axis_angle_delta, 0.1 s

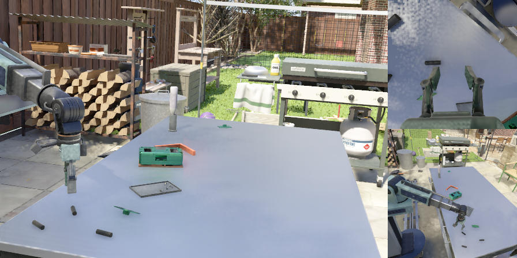R 542 -292 63, 2 0 -100, -55 83 -1, 56. Base. Camera 1148 -1490 555, -19 95 -23, 98 21 5

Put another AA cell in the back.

position: 2.1 -3.6 -0.8; rotation: -0.61 0.50 -0.61 0.6
